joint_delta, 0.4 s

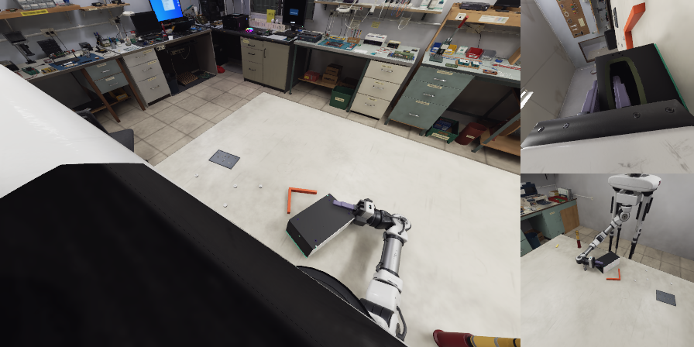R joints 59 40 -68 68 -53 104 -3, 697 6 87, -24 97 1, -1 1 -100, 22. Torso joints 682. Base. Head 35 50. Camera 234 44 709, 53 37 -77, 57 -82 0

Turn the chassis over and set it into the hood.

R496499500489501502497478 B500500500 E499500
